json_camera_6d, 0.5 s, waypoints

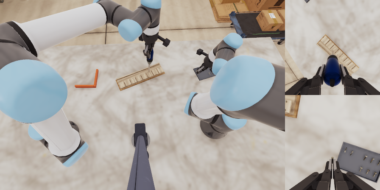R 355 -148 907, -17 33 93, 80 -51 33, 2. L 39 -230 786, 3 41 91, -36 86 -37, 36. Camera 841, 0 -41 -91
{"right": {"position": [0.355, -0.148, 0.907], "rotation": [-0.580, -0.796, 0.174, 0.796, -0.509, 0.328], "gripper": 0.002}, "left": {"position": [0.039, -0.230, 0.786], "rotation": [0.932, 0.319, -0.171, -0.361, 0.855, -0.372], "gripper": 0.036}}

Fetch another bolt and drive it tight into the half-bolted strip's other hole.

{"right": {"position": [0.298, -0.156, 0.894], "rotation": [-0.698, -0.691, -0.187, 0.548, -0.684, 0.482], "gripper": 0.001}, "left": {"position": [0.039, -0.229, 0.789], "rotation": [0.932, 0.319, -0.170, -0.361, 0.856, -0.371], "gripper": 0.026}}
